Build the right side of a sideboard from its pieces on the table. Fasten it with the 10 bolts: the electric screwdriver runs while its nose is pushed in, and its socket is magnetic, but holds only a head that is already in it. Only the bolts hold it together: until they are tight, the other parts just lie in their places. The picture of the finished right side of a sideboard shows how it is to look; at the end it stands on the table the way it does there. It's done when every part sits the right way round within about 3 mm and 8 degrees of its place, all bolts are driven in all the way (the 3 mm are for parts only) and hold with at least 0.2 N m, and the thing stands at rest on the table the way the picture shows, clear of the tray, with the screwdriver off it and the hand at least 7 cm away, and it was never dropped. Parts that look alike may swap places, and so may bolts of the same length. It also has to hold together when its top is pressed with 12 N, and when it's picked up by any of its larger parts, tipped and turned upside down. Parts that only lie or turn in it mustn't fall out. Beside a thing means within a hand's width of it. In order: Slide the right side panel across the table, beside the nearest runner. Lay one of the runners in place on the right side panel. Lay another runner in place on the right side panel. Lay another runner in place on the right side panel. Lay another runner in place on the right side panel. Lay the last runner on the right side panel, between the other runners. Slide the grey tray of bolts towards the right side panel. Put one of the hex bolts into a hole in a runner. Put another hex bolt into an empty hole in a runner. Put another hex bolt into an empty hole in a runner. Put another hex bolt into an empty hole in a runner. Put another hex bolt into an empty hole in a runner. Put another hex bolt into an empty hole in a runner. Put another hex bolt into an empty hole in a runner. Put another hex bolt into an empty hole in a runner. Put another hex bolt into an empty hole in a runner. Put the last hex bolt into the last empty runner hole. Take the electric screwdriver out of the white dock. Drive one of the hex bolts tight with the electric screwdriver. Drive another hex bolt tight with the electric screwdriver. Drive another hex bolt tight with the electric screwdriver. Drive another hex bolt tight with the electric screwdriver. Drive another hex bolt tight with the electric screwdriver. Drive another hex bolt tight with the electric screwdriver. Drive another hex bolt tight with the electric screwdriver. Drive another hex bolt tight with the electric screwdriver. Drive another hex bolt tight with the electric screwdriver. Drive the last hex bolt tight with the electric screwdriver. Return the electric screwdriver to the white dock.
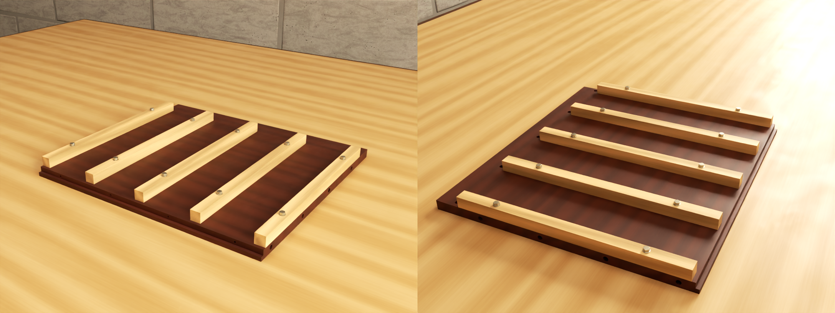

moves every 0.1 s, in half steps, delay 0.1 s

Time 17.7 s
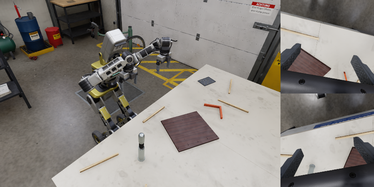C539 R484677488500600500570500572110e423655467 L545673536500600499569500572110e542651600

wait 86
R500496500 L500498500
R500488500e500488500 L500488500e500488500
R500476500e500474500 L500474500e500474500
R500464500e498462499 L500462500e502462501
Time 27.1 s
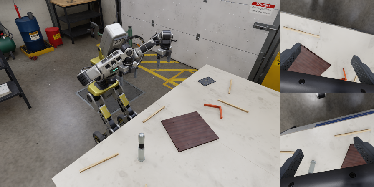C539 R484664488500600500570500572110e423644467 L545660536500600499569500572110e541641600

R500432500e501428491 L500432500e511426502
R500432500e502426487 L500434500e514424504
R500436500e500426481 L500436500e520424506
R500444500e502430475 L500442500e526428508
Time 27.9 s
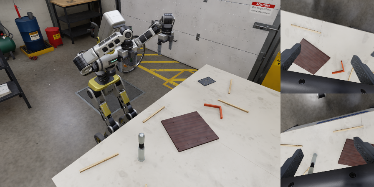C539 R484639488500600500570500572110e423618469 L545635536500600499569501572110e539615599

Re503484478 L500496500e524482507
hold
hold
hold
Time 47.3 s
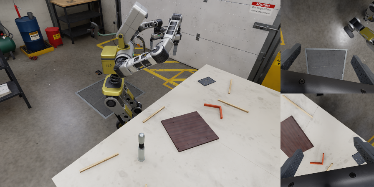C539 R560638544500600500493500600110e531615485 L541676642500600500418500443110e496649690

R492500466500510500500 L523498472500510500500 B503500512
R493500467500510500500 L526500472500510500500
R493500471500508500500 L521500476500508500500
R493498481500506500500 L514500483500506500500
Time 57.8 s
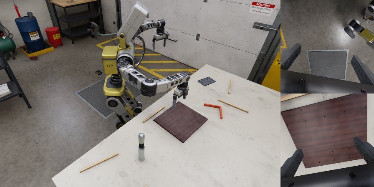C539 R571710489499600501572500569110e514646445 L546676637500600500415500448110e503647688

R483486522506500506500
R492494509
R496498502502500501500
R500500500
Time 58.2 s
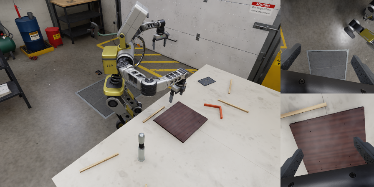C539 R567706494494600506573501569110e514645445 L546676637500600500415500448110e503647688

hold
hold
hold
hold
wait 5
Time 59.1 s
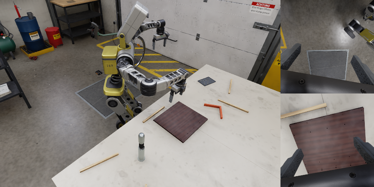C539 R567706494494600506573500569110e514645445 L546676637500600500415500448110e503647688

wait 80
R501496503500504500500
R498482513497518501500
R497466527496534499500e509476511
R495446540493556500500
R493430551493572500500
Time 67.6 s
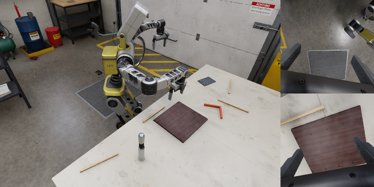C539 R566701498495600505584502554110e516641447 L546676637500600501415500448110e503648688

R491420557493580500500
R491420557494584498500
R492426555494582498500e520448535
R494438549494572498500
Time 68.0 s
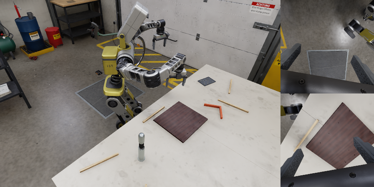C539 R564686509498600502600502503110e520634452 L546676637500600501415500448110e503647688

R497454537497554498500
R497472522499534497500
R498486511500516500500
hold
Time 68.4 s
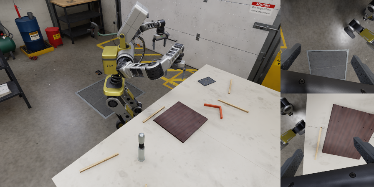C539 R563676517500600500593500462110e522626458 L546676637500600501414500448110e503647688

hold
hold
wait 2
B500500502
R504500505500498500500 L497500505500498500500 B500500510
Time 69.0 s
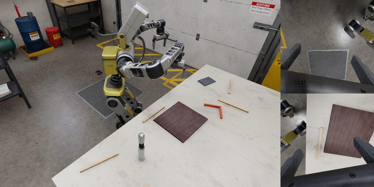C539 R563675517500600500592500461110e523625458 L546676637500600500415500448110e503647688

R508500517500496500500 L488500514500496500500 B500500521
R510500528500492500500 L480500523500492500500 B500500533
R511500534500490500500 L476500525500492500500 B500500543
R511500534500492500500 L475500524500492500500 B500500552
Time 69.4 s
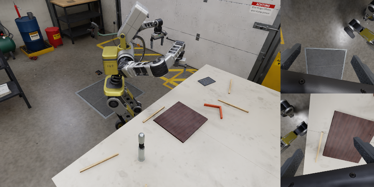C539 R568675529499600500596500472110e535624469 L537676646500600501421500438110e486648693

R510500533500492500500 L474500521500492500500 B500500560
R507500529501492498500 L475500520500492500500 B500500566
R504500527501492498500 L477500516500492500500 B500500571
R501500520500494500500e504490519 L482500510500494500500 B500500575
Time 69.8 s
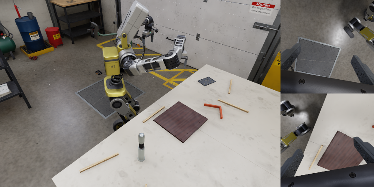C539 R573675553500600500600500493110e550624485 L518676661500600500436500423110e461649695

R499500516500496500500 L486500507500496500500 B500500577
R499500512 L489500505 B500500578
L494500501500498500500 B500500576
B500500573
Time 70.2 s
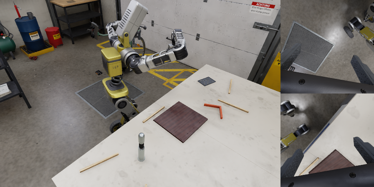C539 R572675583500600500598500520110e566623511 L490676672500600500459500409110e427650690

R502500494 L507500497499502502500 B500500568
R503500488500502500500 L514500497499504502500 B500500563
R507500483500504500500 L518500498500504500500 B500500555
R507500478500506500500 L523500498500506500500 B500500546
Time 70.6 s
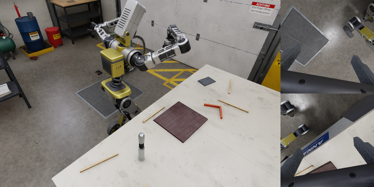C539 R566675604500600500592500539110e575623533 L468676675499600500478500402110e402650681

R510500473500508500500 L527500499500508500500 B500500536
R513500470500510500500 L532500499502508501500 B500500526
R515500467500510500500 L534500499502508501500 B500500515
R515500467500508500500 L537500498500510500500
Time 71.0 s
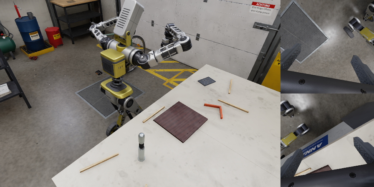C539 R563675611500600500589500545110e579624541 L461676675499600500484500401110e394649676

R514500468500508500500 L534500499500508500500
R511500476500506500500 L524500499500506500500
R506500487500504500500 L513500499
R501500496 L506500499
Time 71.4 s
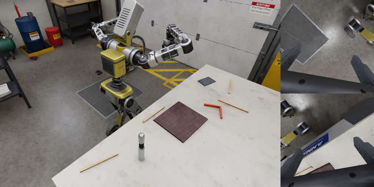C539 R566675605500600500592500540110e580625535 L467676675499600500479500402110e401648679

L502500501
hold
hold
hold
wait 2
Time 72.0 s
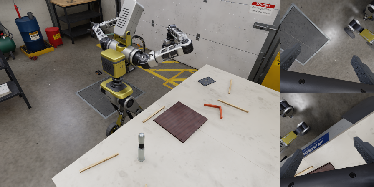C539 R566675605500600500592500539110e580625534 L467676675499600500479500402110e401648679

hold
B496500500
B487500499
B476500499
R498498496 L499498497 B465500499
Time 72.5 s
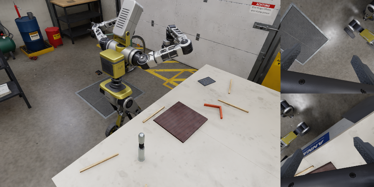C539 R563675602500600500592500539110e579625533 L465676673499600500479500402110e399648677

B456500498
R501498496 B449500498
B443500498
L501500498 B438500497
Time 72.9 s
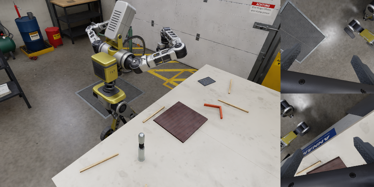C539 R550675586500600500592500539110e566625519 L452676658499600500478500402110e388648664

R498500499 B435500497
B434500497
B435501497
B437501497
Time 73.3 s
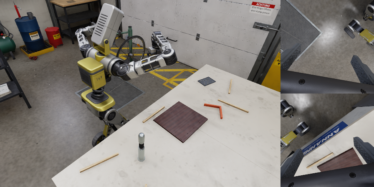C539 R531675564500600500593500538110e547625497 L434676637499600500478500403110e370648644

B441500498
B448500498
B456500498
B464500499
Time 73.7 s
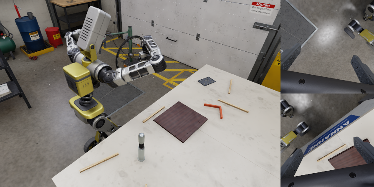C539 R513675546500600500593500537110e528625477 L417676619499600500477500403110e353648626

B473500499
R501500503 L500500500 B484500499
B494500499
R504502501 L503502502 B500500494
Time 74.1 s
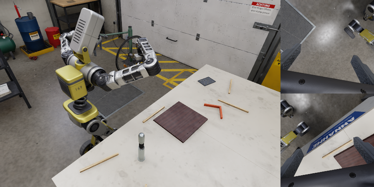C539 R506675538500600500593500537110e520625468 L410676611500600500477500403110e344648617

R506502492500504500500 L512500501500504500500 B501500483
R508500477500506500500 L524500497500506500500 B500500472
R510500466500508500500 L533500493500508500500 B499500461
R509500465500510500500 L536500493500510500500 B499500452
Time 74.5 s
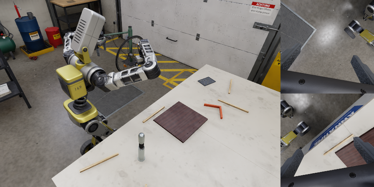C539 R510675529500600500596500528110e518626460 L421676610500600500468500405110e352648621

R506500466500510500500 L533500493500510500500 B500500444
R504500469500508500500 L530500491500508500500 B500500436
R502500472500506500500 L525500490500506500500 B500500430
R500500474500506500500 L521498490500506500500 B500500426
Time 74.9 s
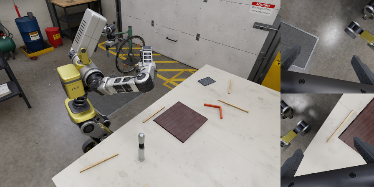C539 R513675498500600500600500500110e503629427 L450676601499600500443500418110e389647629

R499500480 L515498491500506500500 B500500424
R499500487499504502500 L512500493 B500500423
R497500493 L508500496 B500500423
R499500497 L501500498 B500500425
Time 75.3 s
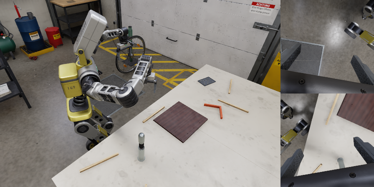C539 R509675469500600500597500474110e482630403 L475676585499600500423499436110e423646627

R501500503 L496500502 B500500429
R503500509500498500500 L493500507501498498500 B500500435
R506500516500496500500 L490500512501496498500 B500500442
R508500520500494500500 L487500516500496500500 B500500449
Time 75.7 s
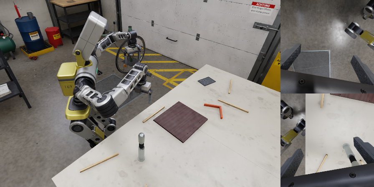C539 R502675451500600500591500458110e466630392 L488676571500600501413500450110e442646623

R512498522500492500500 L485500519500494500500 B500500458
R514498526500492500500 L482500524500492500500 B500500469
R516500530498492499500 L480500527500492500500 B500500480
R517500533498490499500 L480500530500490500500 B500500491
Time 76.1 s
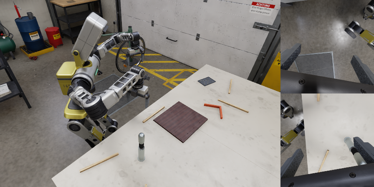C539 R499675445500600500588500453110e455628388 L493676566500600501410500456110e453647620

R518500531500490500500e522486524 L478500529500490500500
R514500526500494500500 L482500524499492502500
R509500515500496500500 L487500516
R504500508 L496500507500498500500
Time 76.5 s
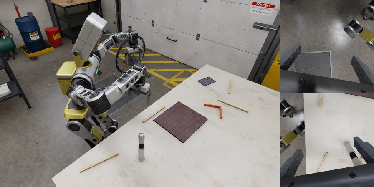C539 R501675451500600499591500457110e459626393 L489676571499600500413500451110e448648623

R502500504 L498500503
hold
hold
hold
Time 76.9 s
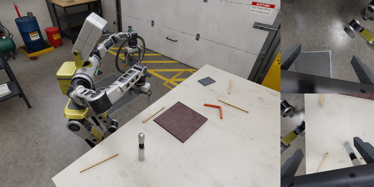C539 R502675451500600500591500458110e459625393 L488676571500600501413500450110e447648623

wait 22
R504502498
R514506486499500502500
R529512471496502502500
R544520452496504502500
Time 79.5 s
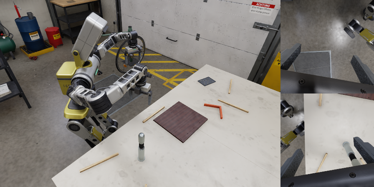C539 R503676450499600499591500458110e460626393 L488676571500600501413500450110e447648623

R555526438495504504500
R557532428493504503500
R554536425493504503500
R549536422493504503500
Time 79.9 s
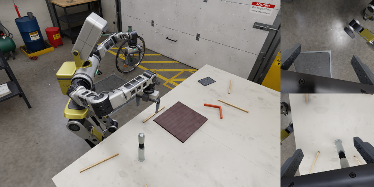C539 R514681437497600496589501455110e461630393 L488676571500600501413500450110e447648623

R545538417492504504500
R539542416493504503500e507514500
R532546416493504503500
R523546414493502500500
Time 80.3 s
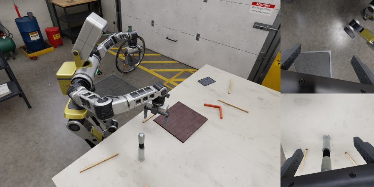C539 R524690420493599491588502452110e463634393 L488676571500600501413500450110e447648623

R515548412494502501500
R507548409494504501500
R503548408494504501500
R497550407494502501500
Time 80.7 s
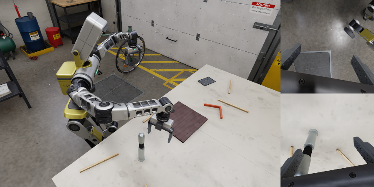C539 R528700400491599487587501450110e463640391 L488676571500600501413500450110e447648623

R493550409494502501500
R491550412494502501500
R489550416496502502500
R491548420496502502500
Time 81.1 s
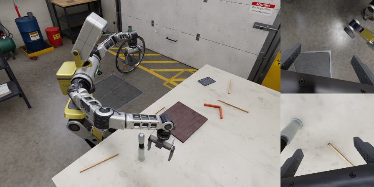C539 R527711380490598484586501448110e462646388 L488676571500600501413500450110e447648623

R492542428494502501500
R495530446494502501500
R497518465
R498506484
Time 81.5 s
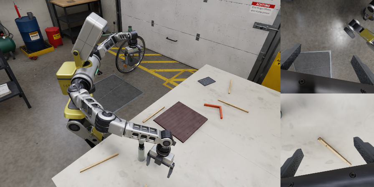C539 R525720365488597481585501447110e463651389 L488676571500600501413500450110e447648623

hold
R500500500
hold
hold
hold
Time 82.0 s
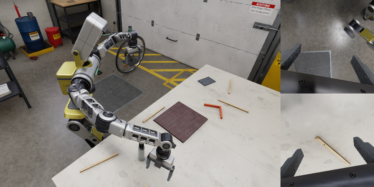C539 R525721363488597481585500447110e463652389 L488676571500600501413500450110e447648623

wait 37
R498502496500498500460
R490508486500492500460
R479520474500482500460
R467534459500472500464
